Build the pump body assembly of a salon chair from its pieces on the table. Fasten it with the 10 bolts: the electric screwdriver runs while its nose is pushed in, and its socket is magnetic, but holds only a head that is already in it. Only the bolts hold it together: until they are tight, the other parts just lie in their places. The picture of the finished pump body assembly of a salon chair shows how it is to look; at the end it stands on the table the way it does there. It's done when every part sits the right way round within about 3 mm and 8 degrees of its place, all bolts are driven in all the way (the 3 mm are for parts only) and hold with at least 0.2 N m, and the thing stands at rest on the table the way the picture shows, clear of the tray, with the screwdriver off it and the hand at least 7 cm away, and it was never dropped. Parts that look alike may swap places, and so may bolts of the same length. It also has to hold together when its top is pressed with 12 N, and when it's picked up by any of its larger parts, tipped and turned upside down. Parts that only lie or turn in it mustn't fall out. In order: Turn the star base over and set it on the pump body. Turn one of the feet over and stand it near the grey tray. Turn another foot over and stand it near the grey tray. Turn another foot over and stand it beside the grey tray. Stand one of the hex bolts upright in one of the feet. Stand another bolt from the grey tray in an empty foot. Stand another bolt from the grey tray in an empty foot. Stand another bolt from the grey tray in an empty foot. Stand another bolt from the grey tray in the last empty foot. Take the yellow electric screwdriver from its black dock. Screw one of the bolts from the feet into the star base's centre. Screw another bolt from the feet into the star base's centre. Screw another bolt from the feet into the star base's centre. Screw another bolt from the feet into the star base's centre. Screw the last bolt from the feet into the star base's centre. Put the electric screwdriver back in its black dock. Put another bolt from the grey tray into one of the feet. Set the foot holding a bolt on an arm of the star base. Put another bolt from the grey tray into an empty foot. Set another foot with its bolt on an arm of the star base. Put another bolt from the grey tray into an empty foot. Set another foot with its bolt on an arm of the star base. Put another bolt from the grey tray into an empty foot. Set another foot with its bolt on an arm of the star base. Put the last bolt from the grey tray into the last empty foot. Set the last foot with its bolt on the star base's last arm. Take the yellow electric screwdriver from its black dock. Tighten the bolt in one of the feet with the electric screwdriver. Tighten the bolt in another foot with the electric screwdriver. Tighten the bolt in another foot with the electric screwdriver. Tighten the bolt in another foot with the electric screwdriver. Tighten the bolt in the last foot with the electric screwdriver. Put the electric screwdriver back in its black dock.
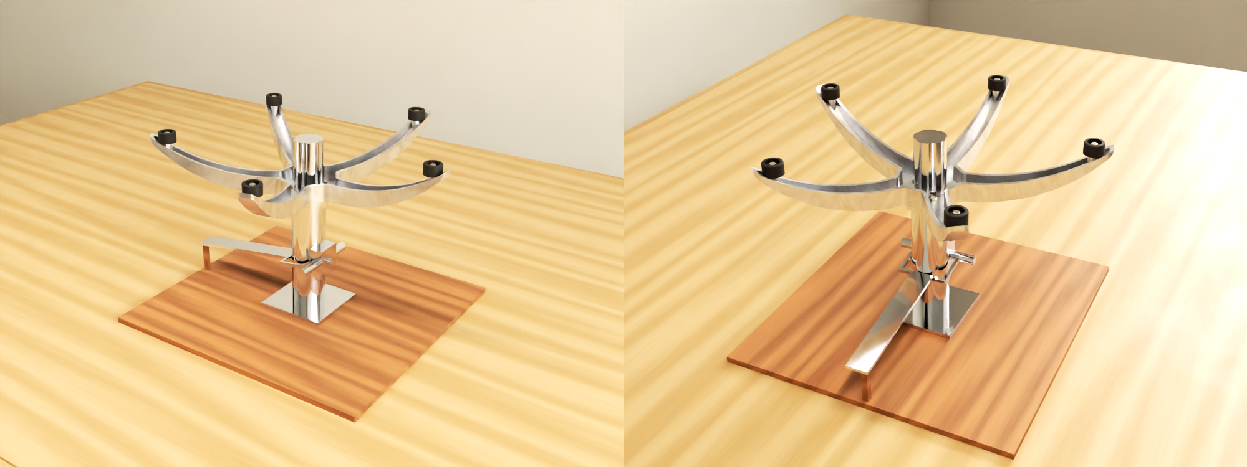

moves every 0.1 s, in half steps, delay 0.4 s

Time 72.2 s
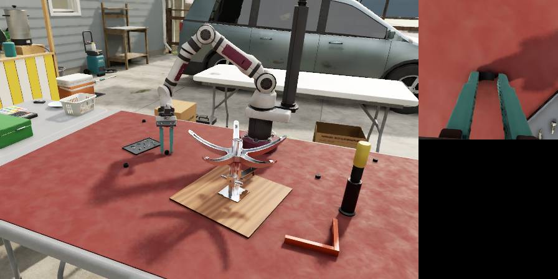C524 R461639528504588453400500492026

hold
hold
R502502500502500500495
hold
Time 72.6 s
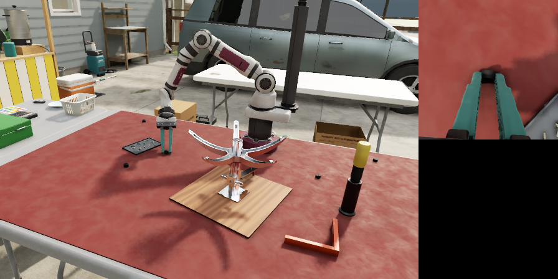C524 R460639528505581441400500492018

hold
hold
hold
hold
hold
